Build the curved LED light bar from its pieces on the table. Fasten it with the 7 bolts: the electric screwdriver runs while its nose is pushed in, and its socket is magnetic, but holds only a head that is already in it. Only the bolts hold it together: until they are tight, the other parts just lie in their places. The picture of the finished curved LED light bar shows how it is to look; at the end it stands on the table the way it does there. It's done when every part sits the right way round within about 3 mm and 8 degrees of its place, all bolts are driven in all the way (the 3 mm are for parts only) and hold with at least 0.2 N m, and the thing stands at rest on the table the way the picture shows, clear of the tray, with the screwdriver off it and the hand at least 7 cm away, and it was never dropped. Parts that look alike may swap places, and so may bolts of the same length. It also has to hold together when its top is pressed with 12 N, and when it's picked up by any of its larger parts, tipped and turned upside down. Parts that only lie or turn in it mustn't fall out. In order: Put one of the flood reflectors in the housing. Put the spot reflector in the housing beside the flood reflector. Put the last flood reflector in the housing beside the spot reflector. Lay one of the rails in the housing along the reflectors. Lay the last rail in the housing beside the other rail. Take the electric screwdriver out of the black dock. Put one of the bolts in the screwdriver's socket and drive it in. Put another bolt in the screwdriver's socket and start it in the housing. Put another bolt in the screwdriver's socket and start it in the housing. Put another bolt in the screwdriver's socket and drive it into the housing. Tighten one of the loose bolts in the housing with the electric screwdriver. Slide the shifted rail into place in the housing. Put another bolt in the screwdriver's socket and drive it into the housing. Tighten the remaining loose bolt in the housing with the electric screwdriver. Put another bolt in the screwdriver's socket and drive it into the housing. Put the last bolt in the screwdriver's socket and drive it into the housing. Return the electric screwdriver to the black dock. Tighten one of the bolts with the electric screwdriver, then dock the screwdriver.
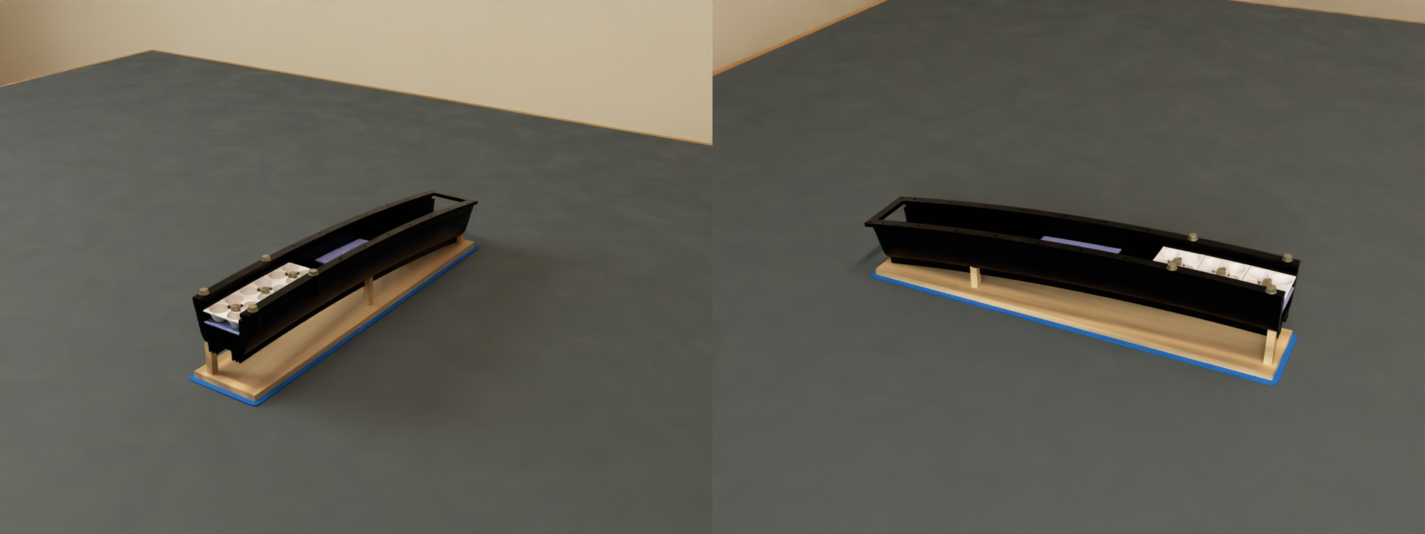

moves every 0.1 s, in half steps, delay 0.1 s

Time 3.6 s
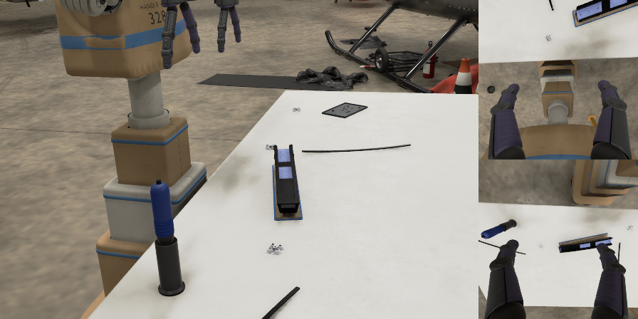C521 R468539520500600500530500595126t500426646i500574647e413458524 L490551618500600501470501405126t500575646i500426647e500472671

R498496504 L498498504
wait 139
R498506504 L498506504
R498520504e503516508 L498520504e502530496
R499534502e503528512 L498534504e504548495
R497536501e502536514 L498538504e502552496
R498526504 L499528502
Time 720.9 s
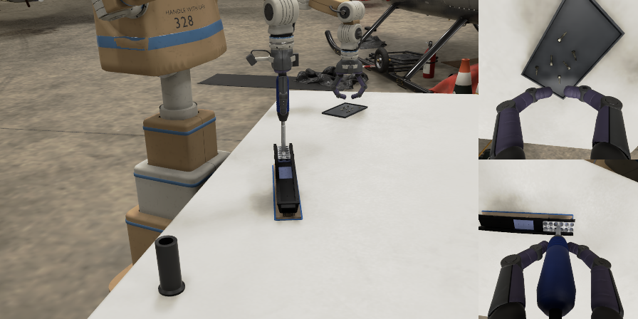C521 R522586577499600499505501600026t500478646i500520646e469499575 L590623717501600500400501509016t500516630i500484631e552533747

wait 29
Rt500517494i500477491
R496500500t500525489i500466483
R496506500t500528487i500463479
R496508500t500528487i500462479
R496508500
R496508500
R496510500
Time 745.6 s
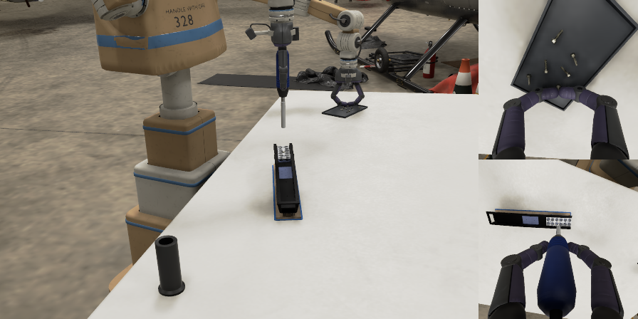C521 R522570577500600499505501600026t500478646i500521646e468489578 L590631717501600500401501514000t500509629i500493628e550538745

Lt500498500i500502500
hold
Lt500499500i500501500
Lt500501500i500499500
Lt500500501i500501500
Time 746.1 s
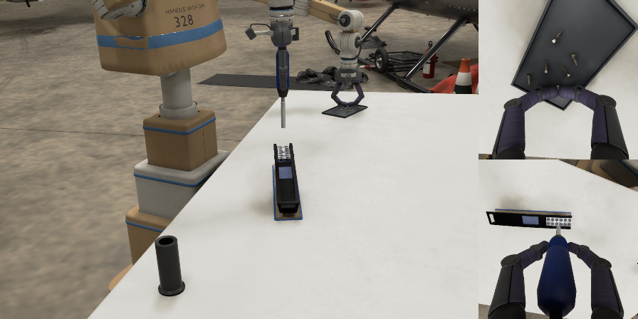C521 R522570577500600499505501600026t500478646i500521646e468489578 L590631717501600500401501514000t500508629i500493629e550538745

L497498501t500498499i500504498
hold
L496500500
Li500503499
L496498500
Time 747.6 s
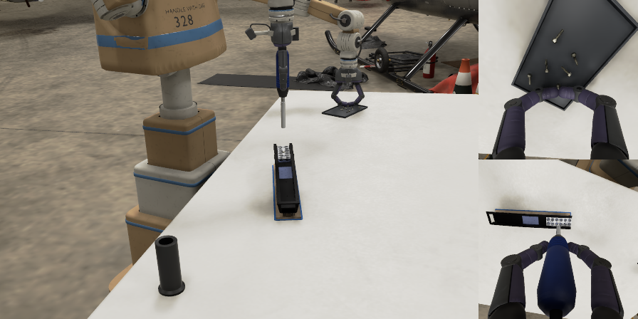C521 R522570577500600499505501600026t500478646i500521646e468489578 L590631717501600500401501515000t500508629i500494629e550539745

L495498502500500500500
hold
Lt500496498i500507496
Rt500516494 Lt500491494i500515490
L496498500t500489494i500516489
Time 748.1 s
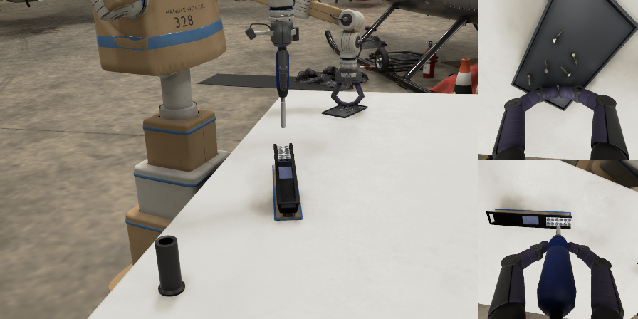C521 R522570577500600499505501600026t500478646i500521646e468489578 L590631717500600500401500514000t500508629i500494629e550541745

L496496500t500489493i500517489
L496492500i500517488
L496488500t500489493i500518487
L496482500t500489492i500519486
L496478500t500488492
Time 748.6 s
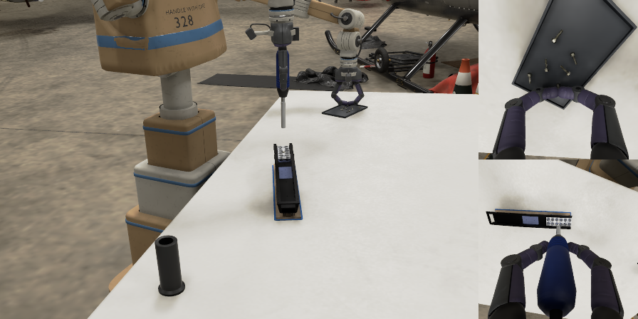C521 R522570577499600499505501600026t500478646i500521646e468489578 L590630717500600500401500514000t500507629i500494630e550540746

L496476500i500520485
Lt500488491i500521484
L496492500t500487491i500521483
Lt500487490i500522482
Lt500486490
Li500523481
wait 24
Li500523480
hold
hold
hold
Lt500487491
hold
hold
hold
hold
hold
hold
hold
hold
hold
hold
hold
hold
hold
hold
L493496497497500501500
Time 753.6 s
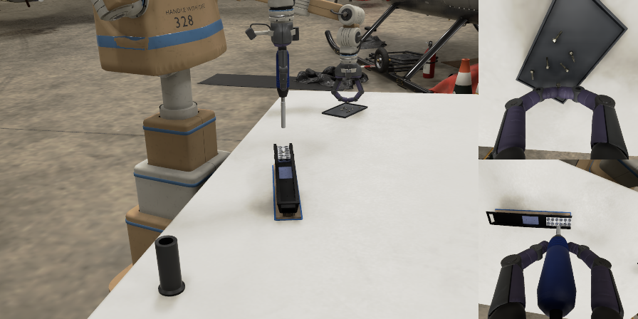C521 R522570577500600499505501600026t500478646i500521646e468489578 L590627717500600500401500514000t500507629i500494630e550539747

L488494488495500502500
L477494474492502503500
L465494460485502504500e499498508
L454492446480504504500
L448492441480504506500t500487492
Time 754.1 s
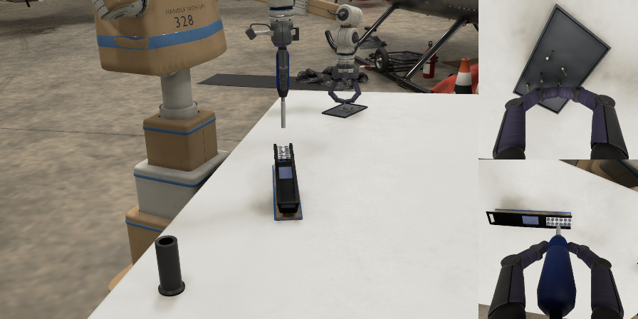C521 R522570577499600499505501600026t500478646i500521646e468489578 L584626709498599490401499516000t500507629i500494630e549539750

L445494438479504508500t500490494i500520484
L447494437476504509500t500492496i500517487e495512506
L447494437474504508500t500495497i500513489
L448494439477504507500t500497499i500510492
L448496439477504507500t500500501i500506495
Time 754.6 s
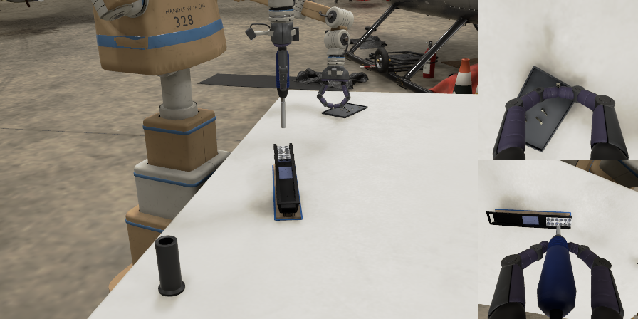C521 R522570577499600499505501600026t500478646i500521646e468489578 L572625694491596473402496519000t500507629i500494630e548542753

L447496437477504507500i500505496
L449494437475504506500
L447494437475504506500
L447494437475504506500
L447494437478504505500
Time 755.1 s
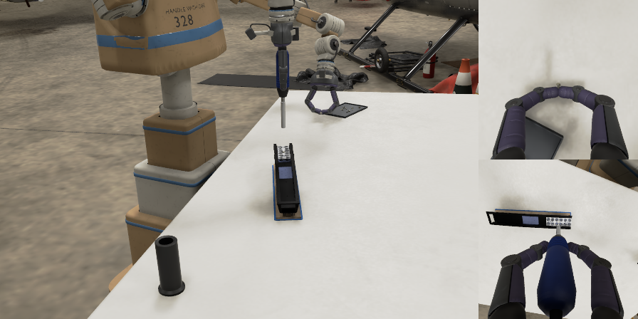C521 R522570577500600499505501600026t500478646i500521646e468489578 L558625675484587453403495524000t500507630i500495630e544549754

R494498504503502499500 L447494438478504505500
R493500510505504498500 L448492439476504504500
R492502523511506496500 L449492437476502504500
R487506538519510493500 L449492437476502504500t500499500i500506496
R484510550526514492500 L451494438476504504500
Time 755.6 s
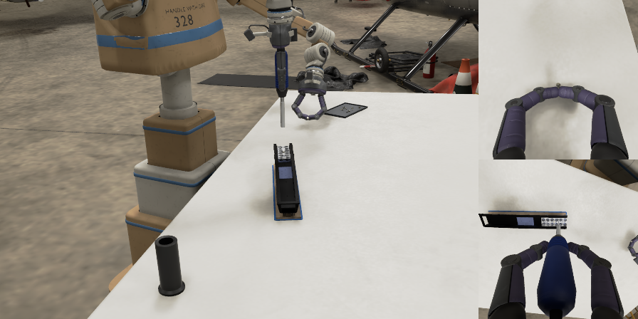C521 R521571580501600504508496600026t500478646i500521646e466490576 L546623660479576439404496528000t500507630i500495630e541555753

R482514555530516492500 L447494437476504504500
R483514556530518492500 L447496437476502504500
R482516558531518494500 L447496437476502504500
R484516559531516494500 L447498437476502504500i500505496
R484516559533516495500 L448498435476502504500
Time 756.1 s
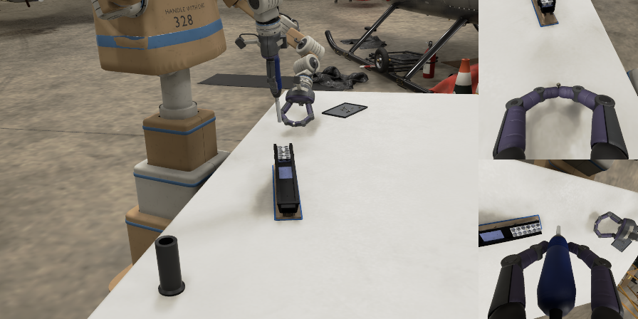C521 R518576595510596528521471593026t500478646i500521646e458497563 L533622643474561425405498531000t500507630i500495630e536564748

R488520556530514496500 L457504445479502503500
R490532555526512496500 L469514462484502502500
R497546556519508498500 L481524478490500502500
R504558550 L490526493
R510564546 L495524502e499502488
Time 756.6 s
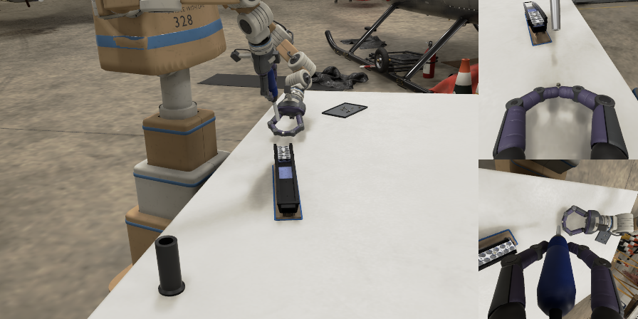C521 R517584609517587546530451582026t500478646i500521646e454510557 L525626632471550418405499533000t500507630i500495630e530571740

R510558540 L498516504
R507546532 L499508502
R505532522
R504524515
R500516509
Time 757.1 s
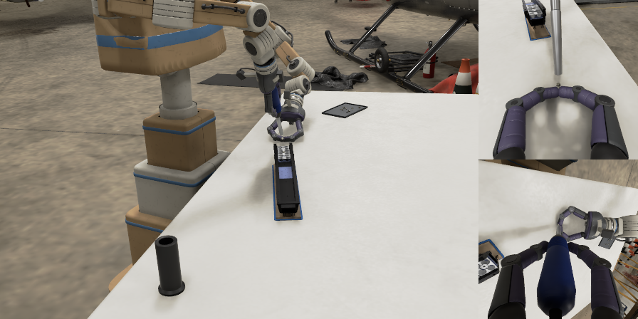C521 R520598617517587546530451582026t500478646i500521646e460520561 L524630632471550418405499533000t500507630i500495630e529572739

R500506504e506500505 L499496502
R499500502
hold
hold
hold
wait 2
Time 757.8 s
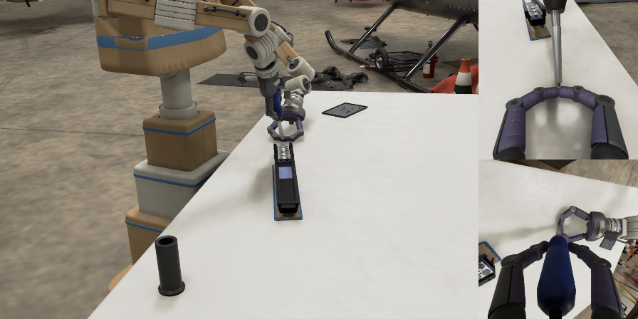C521 R520600618517587546529451582026t500478646i500521646e461521562 L524629633472550418405499532000t500507630i500495630e529572739

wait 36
R497498501
R497500503
R498506505
R499510508
R500510509
R499508508
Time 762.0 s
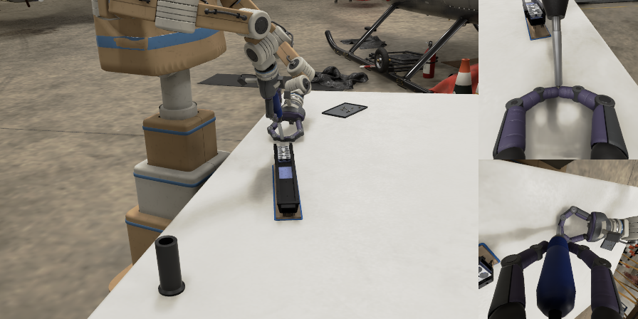C521 R520602619517587546530451582026t500478646i500521646e461522562 L524630633472550418405499532000t500507630i500495630e529572740

R498504505
hold
R498500504
R498502505
R498504505
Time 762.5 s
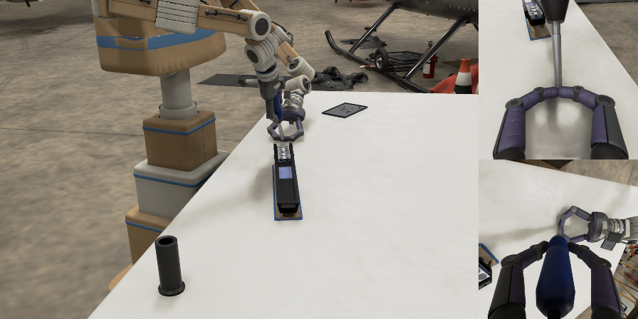C521 R520602619517587546529451582026t500478646i500521645e462523563 L524629633472550418405499532000t500507629i500495630e529572740

hold
hold
hold
hold
hold
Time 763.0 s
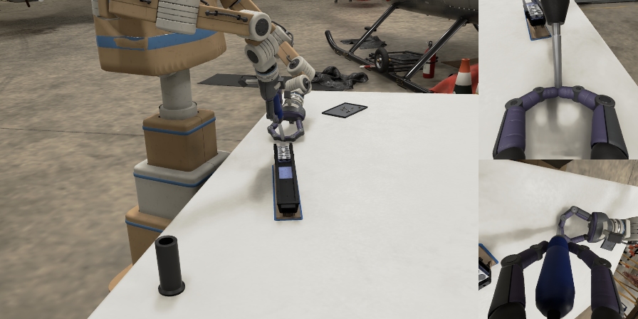C521 R521603619517587546529451582026t500478645i500521645e462523563 L525629633472550418405499532000t500507629i500494630e529572740

hold
hold
hold
Re497552507
hold
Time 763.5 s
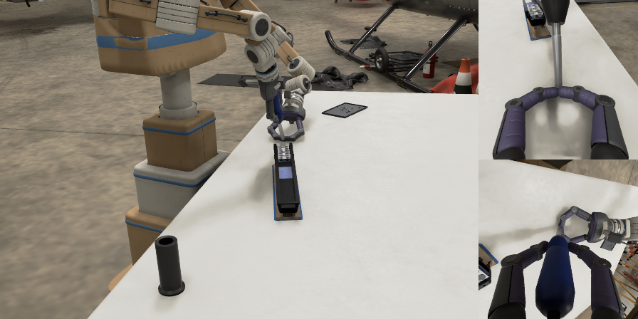C521 R521603619517587546529451582026t500478646i500521645e462523563 L525629633472550418405499532000t500507629i500494630e529572740

Lt500498500i500507495
Li500508495
Lt500497499i500509494
hold
Lt500496499i500510493
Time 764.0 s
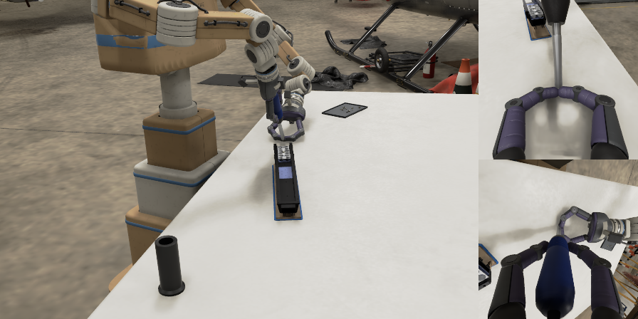C521 R520603619517587546529451582026t500478645i500521645e461529563 L525629633472550418405499532000t500507629i500494630e529571739

Li500511493
Lt500495498i500511492
Li500512492
Lt500494498i500513491
Lt500494497i500514490
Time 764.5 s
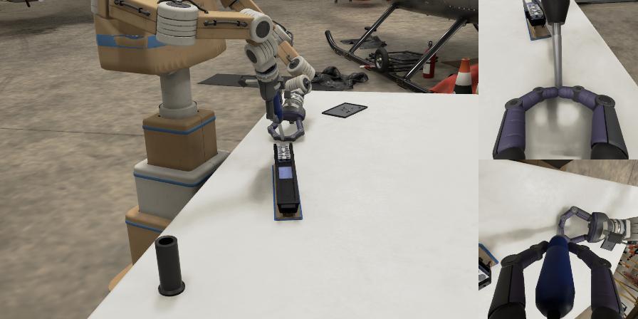C521 R520603619517587546529451582026t500478645i500521645e461529563 L525629633472550418405499532000t500507629i500494630e529571739

Lt500493497
Lt500493496i500515489
Li500516488
Lt500492496
Li500517487
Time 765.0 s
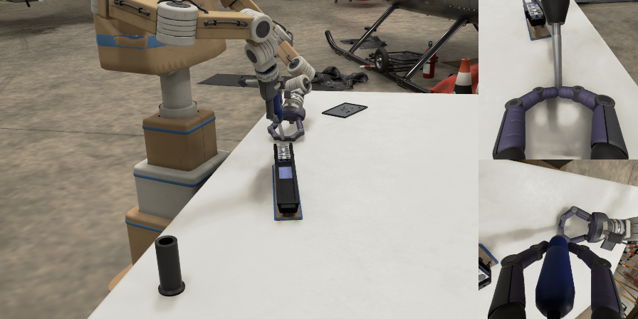C521 R520603619517587546529451582026t500478645i500521645e461529563 L525629633472550418405499532000t500507629i500494630e529571739

Lt500491495i500518486
hold
Lt500490494i500519485
Li500520484
hold
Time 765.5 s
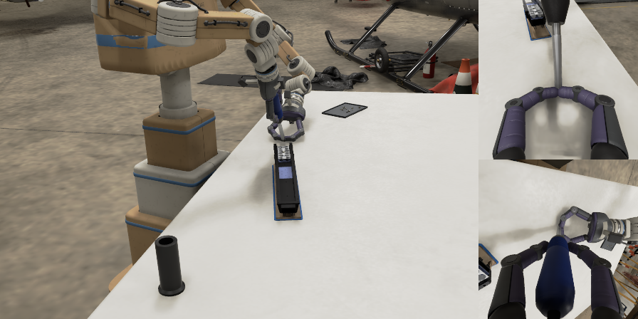C521 R520603619517587546529451582026t500478645i500521645e461529563 L525629633472550418405499532000t500507629i500494630e529571739

hold
Lt500489494
L496500500i500521483
hold
Lt500490494i500520484
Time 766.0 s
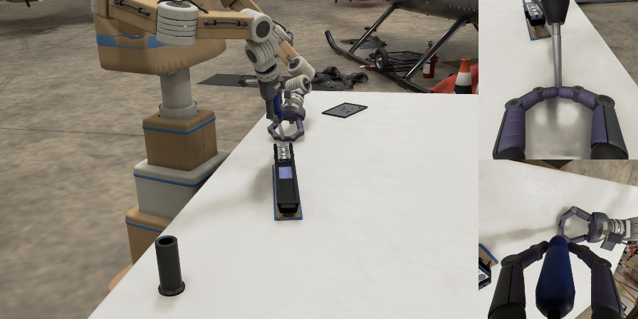C521 R520603619517587546529451582026t500478646i500521645e461529563 L525629633472550418405499532000t500507629i500494630e529571739

hold
hold
hold
hold
hold
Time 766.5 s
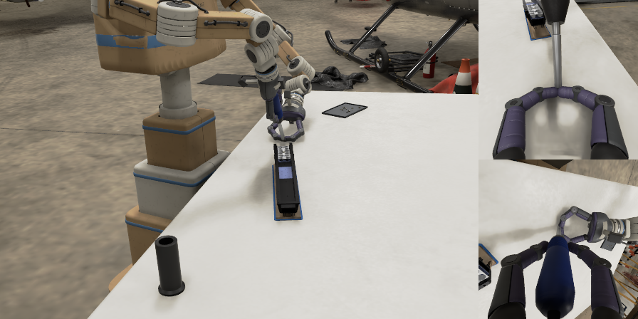C521 R520603619517587546529451582026t500478646i500521645e461529563 L525629633472550418405499532000t500507629i500494630e529571739

Lt500489494i500521483
Lt500489493i500522482
hold
Lt500489494i500521483
Lt500489493i500522482
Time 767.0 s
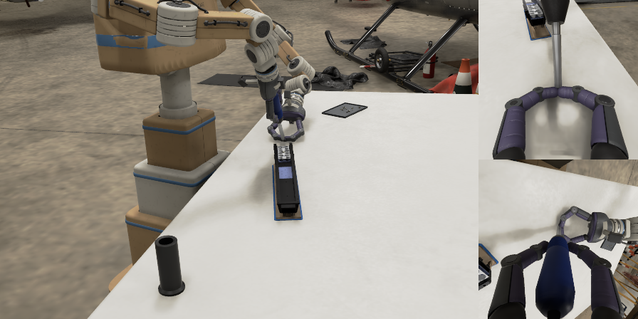C521 R520603619517587546529451582026t500478646i500521645e461529563 L525629633472550418405499532000t500507629i500494630e529571739

Lt500493496i500515489
R497500503 Lt500498499i500504498
Lt500502500i500499500
R497498503 Lt500504500i500496500
Lt500501500i500499500
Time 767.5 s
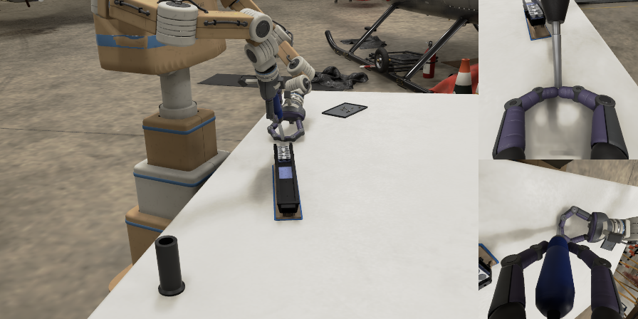C521 R520602619517587546529451582026t500478646i500521645e460529563 L525629633472550418405499532000t500508629i500493630e529571739

Lt500502500i500497500
R497500503 Lt500506500i500493500
Li500492500
Li500495501
Li500499501
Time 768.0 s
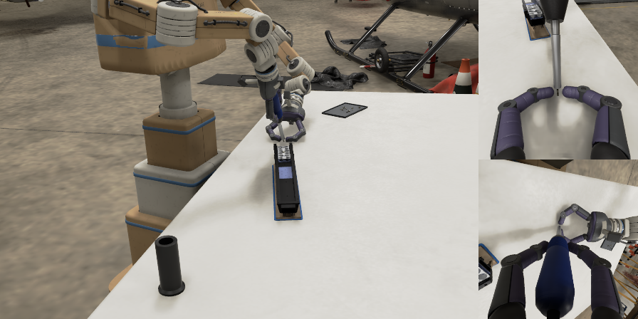C521 R520602619517587546529451582026t500478646i500521645e460529563 L524630633472550418405499532013t500515629i500485630e529572739

hold
Lt500500501
R497498503
R496494500
R495488496
R495480491
R495476491
R496482494
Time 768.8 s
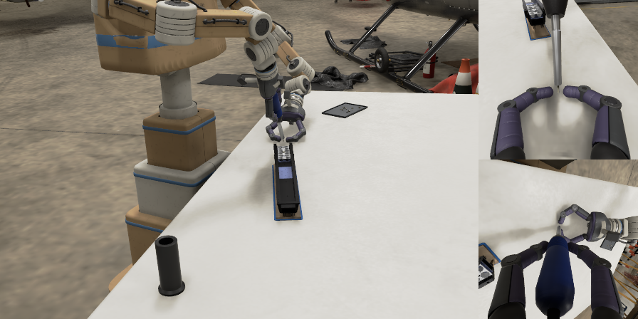C521 R520600618517587546529451582026t500478646i500520645e459527562 L524630633472550418405499532014t500515630i500485631e529572739

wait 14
Rt500517494
hold
hold
hold
hold
hold
hold
hold
hold
Ri500478492
hold
hold
hold
hold
hold
hold
hold
hold
hold
hold
hold
R497494501
R495486496
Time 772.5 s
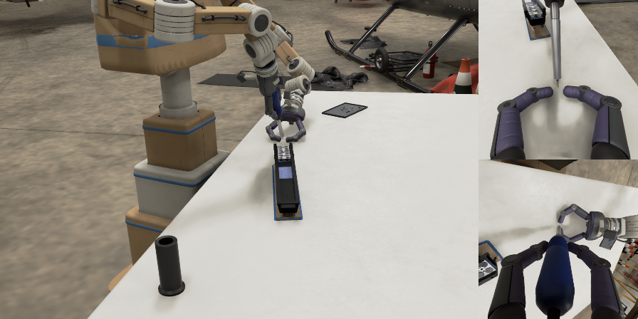C521 R520599617517587546529451582026t500478646i500520646e459527562 L524630633472550418405499532014t500515630i500485631e529572739

R492474490 L499494502499502497500
R488452479 L501486507500506489500
R484436468 L506478516501512478500t500501500i500499500
R488434459496498500500 L519468535502524461500
R490442454488494501500 L533464552503536444500
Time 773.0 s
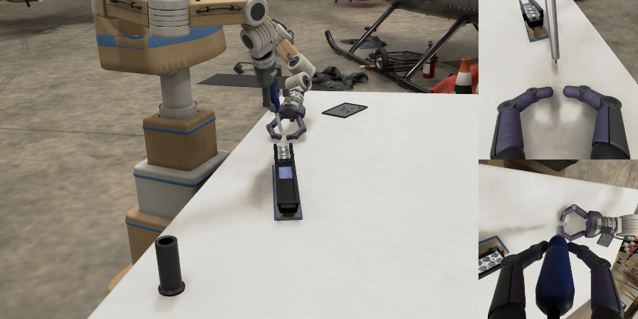C521 R518591613517587546529451582026t500478646i500520646e456522558 L525628634472552419407506536014t500516630i500485631e531570741

R496456456479490502500 L548472564506546434500
R498468460472486503500e521438521 L560486567506552433500
R499478462470484504500e528434530 L565492569507554435500
R498480462469484506500e528436535 L564494571508556438500
R499478458469484506500e528436539 L566490572508562438500
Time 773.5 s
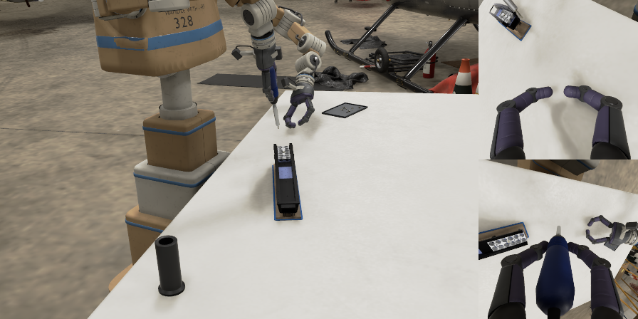C521 R517582602512594531522467592026t500478646i500520646e458509560 L538623650476569432443547568016t500516630i500484631e542557748

R499480458469484506500e527442543 L562494572511564441500
R501478459471484506500i500477491e527446547 L562492567513566447500
R498482460470484508500e526452549 L563494568514568449500
R498490466475486506500e521464545 L562492567514568454500
R497500472480490504500 L563492568515570456500
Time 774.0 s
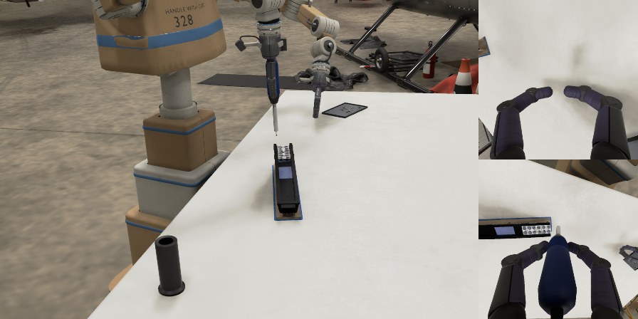C521 R517578590503600506509493599026t500478646i500521646e464494570 L555623668482585451516552584016t500516630i500484631e548542750

R494508484488494503500 L563490568517574457500
R495508496 L563488564517576462500
R496506500 L565490565520578465500
Rt500516494 L563492564522578471500
L565492565523580473500e510460450
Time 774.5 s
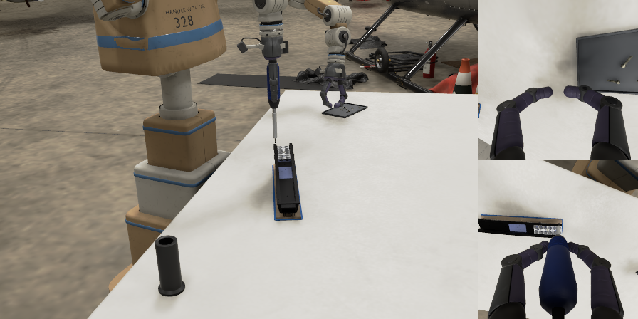C521 R517580587500600497504503600026t500478646i500521646e466492574 L573621686489596473579525556016t500516630i500484631e552531747

L564492566524580476500
L565492565524578480500
R496496500 L557496559523570484500
L536504536516546490500
L511516514509520495500
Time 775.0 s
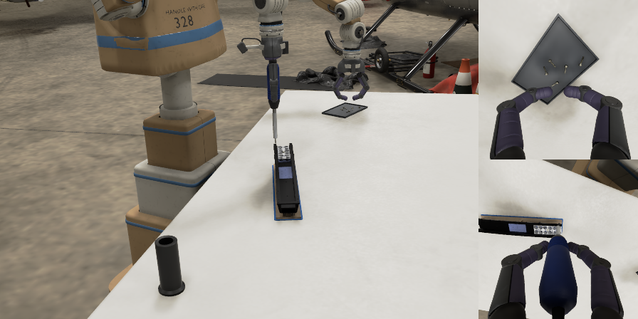C521 R517580587500600497504503600026t500478646i500521646e466492574 L590620703498600496600502495016t500516630i500484631e554523736

L499514502
hold
hold
L496496500
hold
hold
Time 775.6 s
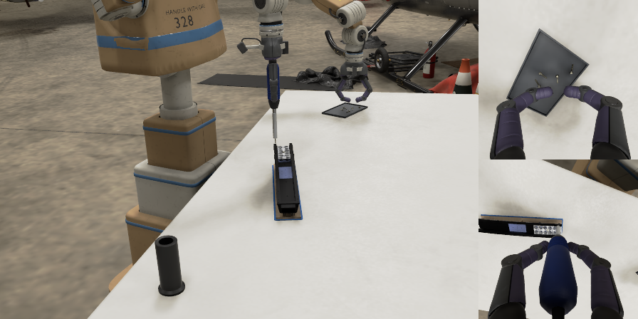C521 R517580587500600497504503600026t500478646i500521646e466492574 L592623705499600500599501486016t500516630i500484631e553525733

hold
hold
hold
hold
hold
hold
hold
hold
Ri500476490
hold
hold
hold
hold
hold
hold
hold
hold
hold
hold
hold
hold
hold
hold
hold
hold
hold
hold
hold
hold
R494498504
R492498507
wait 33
R496498498
hold
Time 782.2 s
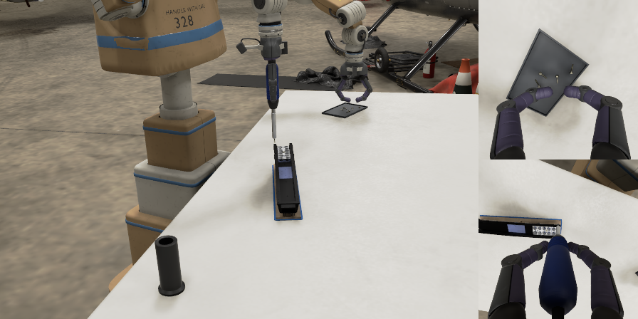C521 R516580587500600497504503600026t500478646i500521646e466493574 L592623705499600500599501486016t500516630i500484631e553525733

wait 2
R496498500
R496500500
hold
R496498500
R496500500
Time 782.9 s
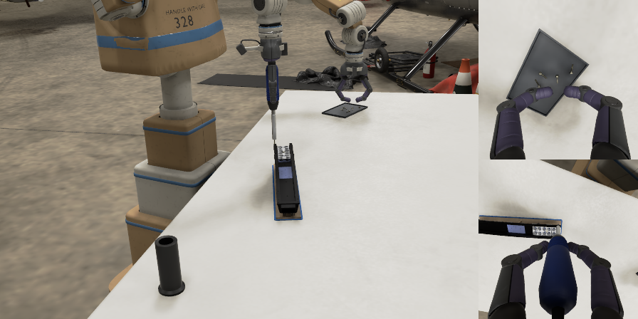C521 R516581587500600497504503600026t500478646i500521646e466493574 L592623705499600500599501486016t500516630i500484631e553525733

R497500501
R497500501
R496496500
hold
hold
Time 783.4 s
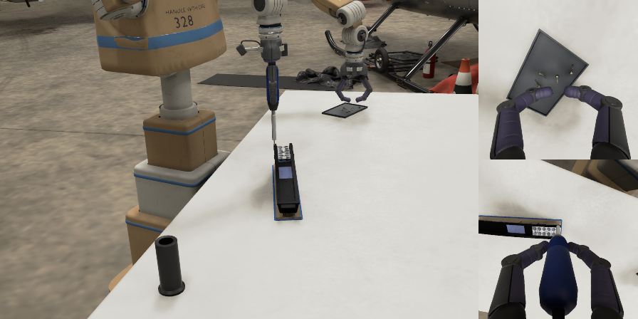C521 R516581587500600497504503600026t500478646i500521646e466493574 L593623705499600500599501486016t500516630i500484631e553525733

hold
hold
Rt500515495
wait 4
Rt500516494
hold
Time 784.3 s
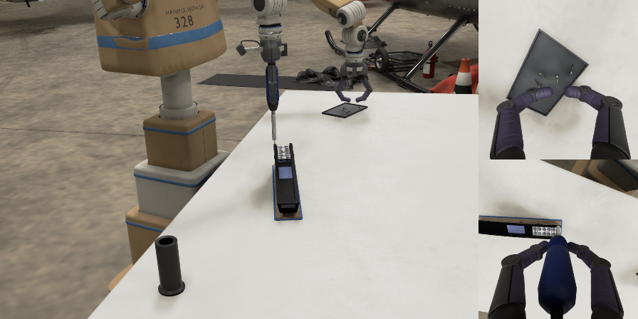C521 R516582587500600497504503600026t500478646i500521646e466493573 L593623705499600500599501486016t500516630i500484631e553525733

hold
hold
hold
hold
hold
hold
hold
hold
hold
hold
hold
hold
hold
hold
hold
hold
hold
hold
hold
hold
hold
hold
Ri500476489
hold
hold
Ri500476490
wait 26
R496494500
R496492500
